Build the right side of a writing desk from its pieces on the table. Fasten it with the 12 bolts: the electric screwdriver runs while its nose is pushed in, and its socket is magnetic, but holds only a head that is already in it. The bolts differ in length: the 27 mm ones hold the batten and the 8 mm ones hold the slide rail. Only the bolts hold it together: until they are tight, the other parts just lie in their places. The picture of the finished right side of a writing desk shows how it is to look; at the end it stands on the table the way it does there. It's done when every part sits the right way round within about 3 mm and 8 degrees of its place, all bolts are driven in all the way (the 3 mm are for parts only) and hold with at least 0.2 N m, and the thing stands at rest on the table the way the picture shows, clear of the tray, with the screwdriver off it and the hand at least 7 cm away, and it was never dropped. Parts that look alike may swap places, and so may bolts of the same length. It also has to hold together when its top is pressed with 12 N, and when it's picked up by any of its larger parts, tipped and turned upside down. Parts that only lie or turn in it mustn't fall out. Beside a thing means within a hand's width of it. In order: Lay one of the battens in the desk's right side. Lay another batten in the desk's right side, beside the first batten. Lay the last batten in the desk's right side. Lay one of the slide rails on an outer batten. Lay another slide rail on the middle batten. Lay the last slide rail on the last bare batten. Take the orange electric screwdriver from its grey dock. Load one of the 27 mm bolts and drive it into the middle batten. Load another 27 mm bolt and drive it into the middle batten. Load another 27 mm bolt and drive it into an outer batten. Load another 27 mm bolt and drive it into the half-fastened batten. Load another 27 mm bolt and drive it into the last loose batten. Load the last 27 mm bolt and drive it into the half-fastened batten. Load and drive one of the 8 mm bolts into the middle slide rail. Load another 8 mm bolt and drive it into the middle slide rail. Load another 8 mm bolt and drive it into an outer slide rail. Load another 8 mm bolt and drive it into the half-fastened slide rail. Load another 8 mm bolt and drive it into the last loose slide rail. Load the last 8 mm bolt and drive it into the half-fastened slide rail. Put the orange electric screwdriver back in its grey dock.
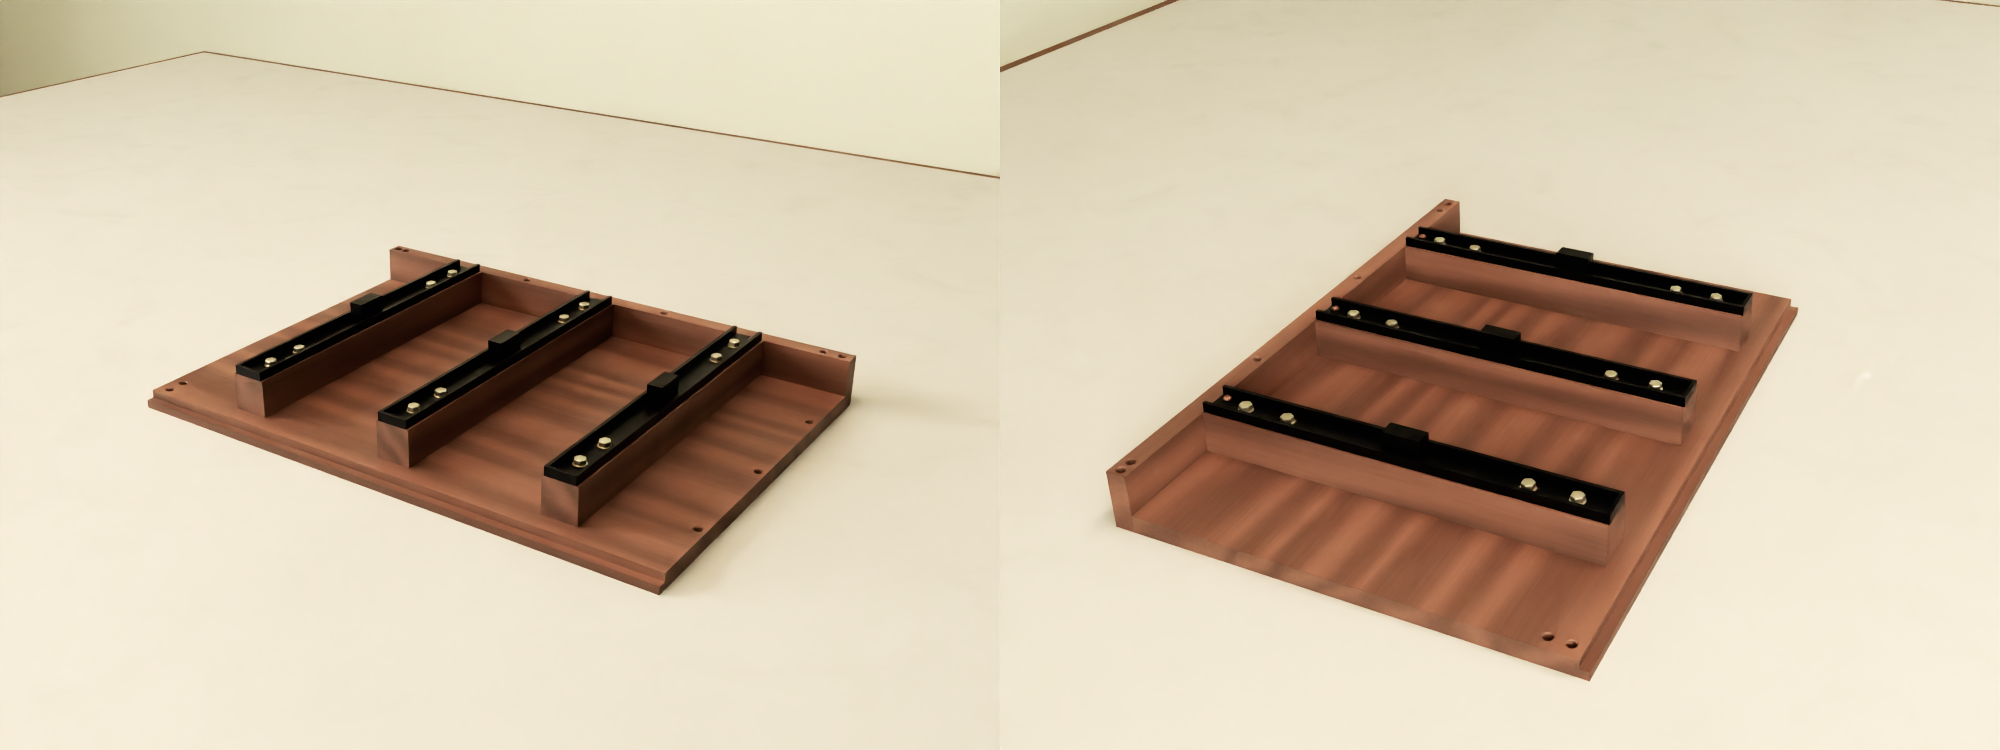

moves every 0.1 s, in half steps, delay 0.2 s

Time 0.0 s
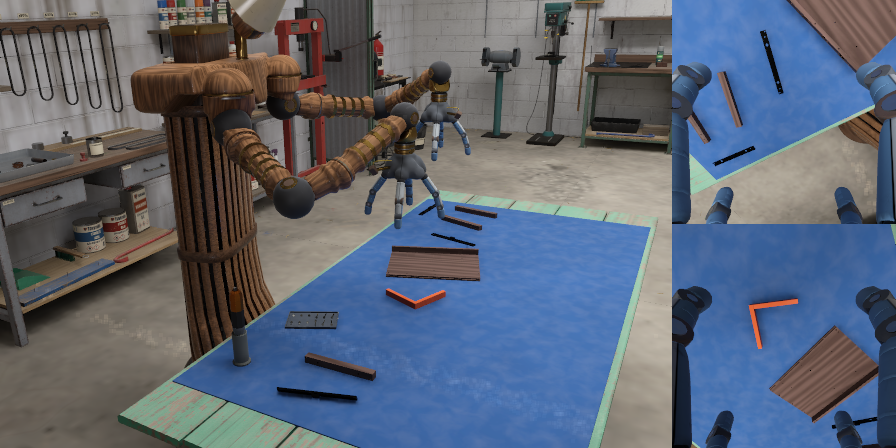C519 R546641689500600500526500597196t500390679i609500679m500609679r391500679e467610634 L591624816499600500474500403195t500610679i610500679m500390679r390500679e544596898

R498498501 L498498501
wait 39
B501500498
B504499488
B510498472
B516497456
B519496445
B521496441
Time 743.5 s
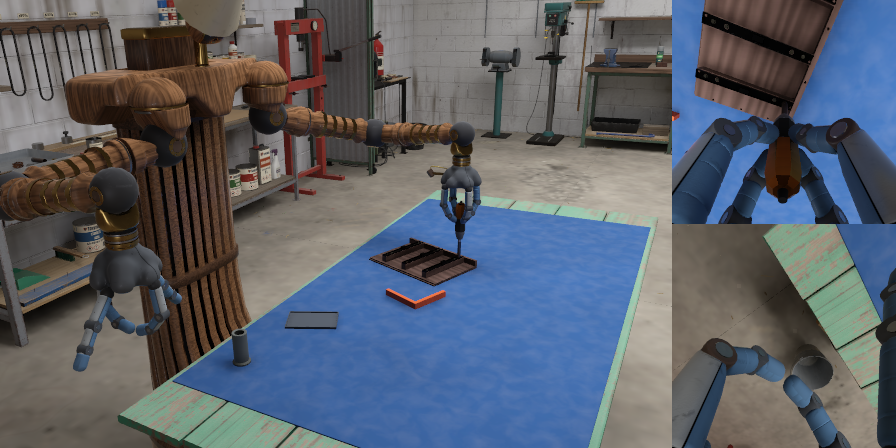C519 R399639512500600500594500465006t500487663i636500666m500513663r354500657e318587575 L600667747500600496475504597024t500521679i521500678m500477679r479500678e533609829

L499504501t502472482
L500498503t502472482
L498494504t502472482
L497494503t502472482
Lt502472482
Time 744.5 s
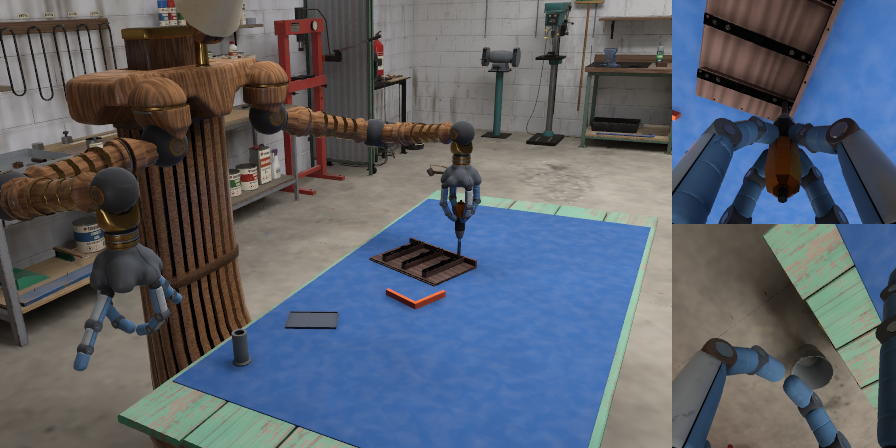C519 R399639512500600500594500465006t500487663i636500666m500513663r354500657e317587575 L600666747500600496475504597024t500521679i521500678m500477679r479500678e533609829

Lt502472482
Lt502472482
Lt502472482
Lt502472482
L499500501t502472482
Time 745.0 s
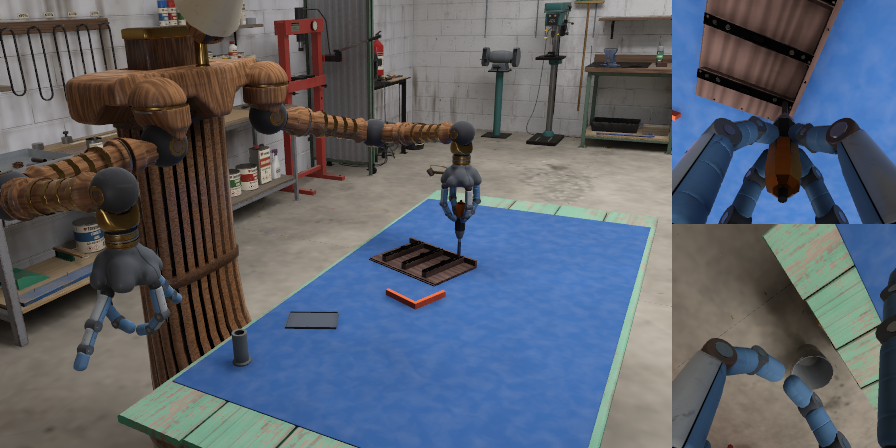C519 R399639512500600500594500465006t500487663i636500666m500513663r354500657e317587575 L600666747500600496475504597024t500521679i521500678m500477679r479500678e533609829

L499504501t502472482
Lt502472482
L500504503t502472482
L500504503t502472482
Lt502472482
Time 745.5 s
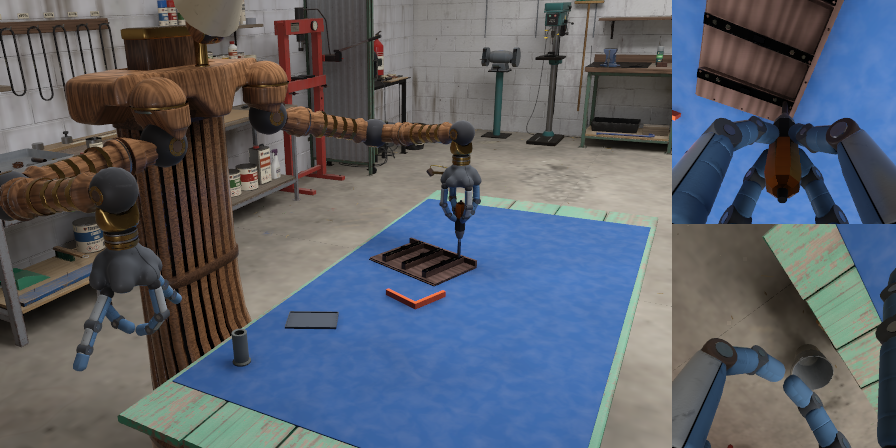C519 R399639512500600500594500465006t500487663i636500666m500513663r354500657e317586575 L600666747500600496475504597024t500521679i521500678m500477679r479500678e533609829

L497504503t502472482e499514493
L497506503t502472482
L499508501t502472482
Lt502472482
L500508503t502472482r527499483
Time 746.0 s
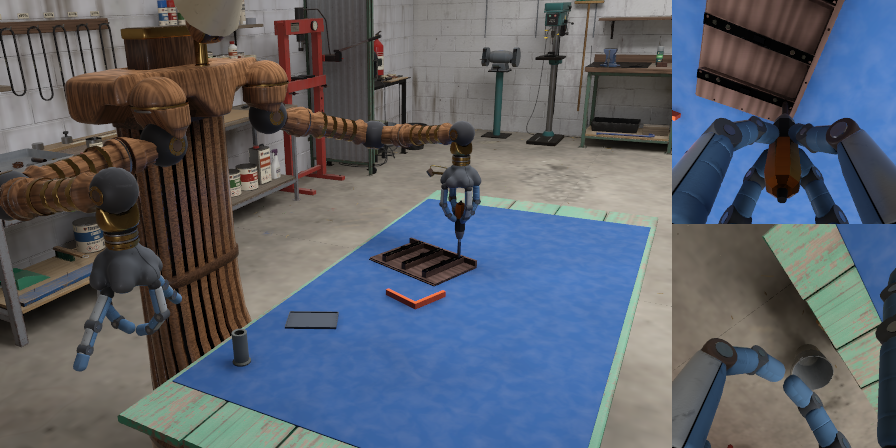C519 R399639512500600500594500465006t500487663i636500666m500513663r354500657e318586575 L600666747500600496475504597024t500521679i521500678m500477679r479500678e532611828

Lt502472482i474507484m508539473r529494483
Lt502472482i476510485m512539473r530491482
Lt502472482i475507484r530494482
L498508504t502472482r529497483
Lt502472482i473503483
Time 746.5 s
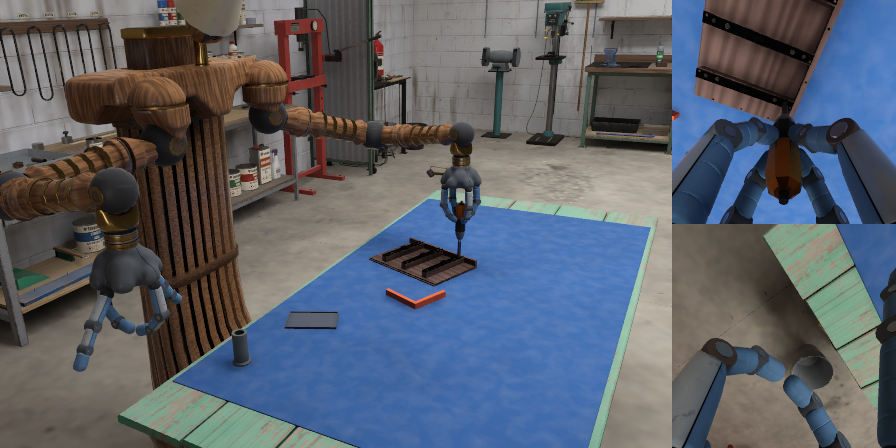C519 R399639512500600500594500465006t500487663i636500666m500513663r354500657e318586575 L600667747501600496475504597024t500521679i521500678m499476679r479500678e532611828

Lt502472482i472502483m500539472
Lt502472482m499539473r526500484
L500508503t502472482i471501483
Lt502472482
Lt502472482r526501484
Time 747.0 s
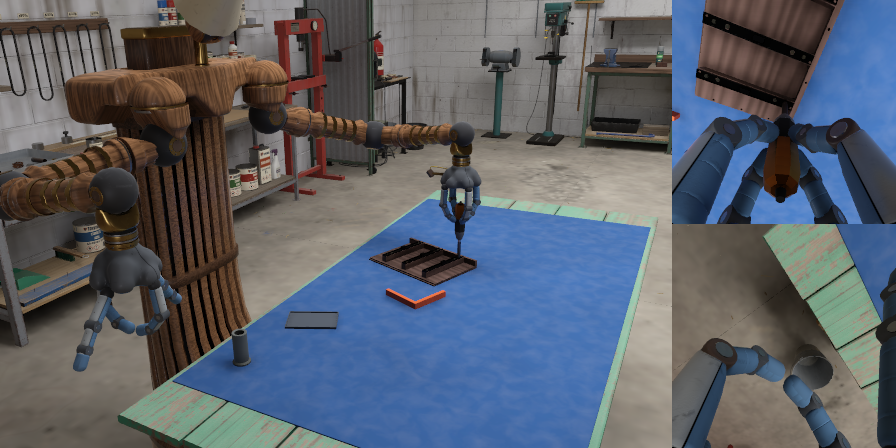C519 R399639512500600500594500465006t500487663i636500666m500513663r354500657e318586575 L600667747500600496475504597024t500521679i522501678m502477679r480498678e532611828

Lt502472482
Lt502472482i471501483m499539473
Lt502472482
Lt502472482
Lt502472482i471500483
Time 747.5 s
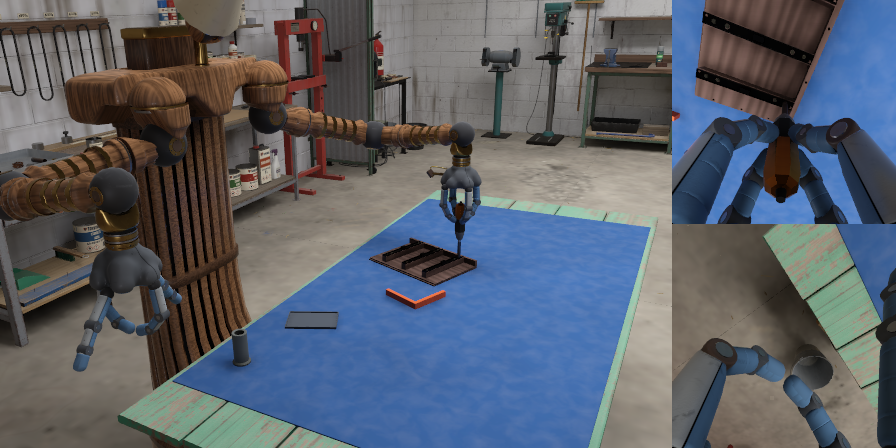C519 R399639512500600500594500465006t500487663i636500666m500513663r354500657e318586575 L600667747500600496475504597024t500521679i522501678m502477679r480499678e532611828

Lt502472482m499539473
Lt502472482
Lt503472482
Lt503472482
Lt503472482r527501484
